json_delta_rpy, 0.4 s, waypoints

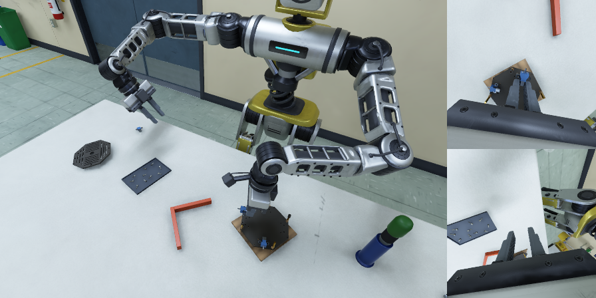R 328 -365 160, -23 50 -83, -94 12 33, 27. L 472 72 86, 4 -9 -99, -93 -35 0, 11. Base. Camera 842 157 658, -66 -32 -68, -47 88 4

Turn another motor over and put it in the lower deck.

{"right": {"position": {"x": -26.2, "y": -98.8, "z": -7.0}, "rotation": {"roll": -19.8, "pitch": -8.8, "yaw": 2.4}}, "left": {"position": {"x": -1.4, "y": 9.2, "z": -34.6}, "rotation": {"roll": 5.2, "pitch": 2.2, "yaw": -3.4}, "grip": 0.00}, "base": {"forward": -0.2, "left": 0.0, "turn_left": 0.0}}
